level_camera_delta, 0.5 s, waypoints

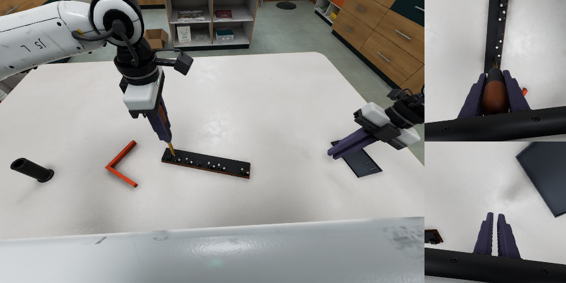R 399 455 260, -33 94 -4, 80 26 -55, 9. L -131 347 271, 0 100 0, 5 0 -100, 32. Base. Camera 523, 0 83 56, 100 0 0

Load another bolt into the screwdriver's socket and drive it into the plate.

R619503494492561468501 L500499500500500500490 B500500500
